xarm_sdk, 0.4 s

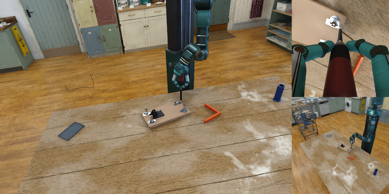R 137 -282 176, -4 0 -100, 43 90 -2, 24, tips 0 -21 152, 17 10 152, -18 10 152. Base. Camera 897 -1123 870, -67 48 -56, 64 76 -11
arm.set_servo_cartesian([136.5, -282.4, 175.5, -178.8, -2.1, 154.4])
arm.set_gripper_position(136)
arm.move_thumb(0.0, -20.5, 151.5)
arm.move_index(17.0, 9.8, 151.6)
arm.move_middle(-17.6, 10.2, 151.8)
base.move(0.0, 0.0, 0.0)

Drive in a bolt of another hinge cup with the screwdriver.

arm.set_servo_cartesian([134.0, -282.9, 171.5, -178.8, -2.0, 154.4])
arm.set_gripper_position(52)
arm.move_thumb(0.0, 0.6, 140.5)
arm.move_index(-7.9, -7.1, 133.7)
arm.move_middle(9.4, -5.8, 133.7)
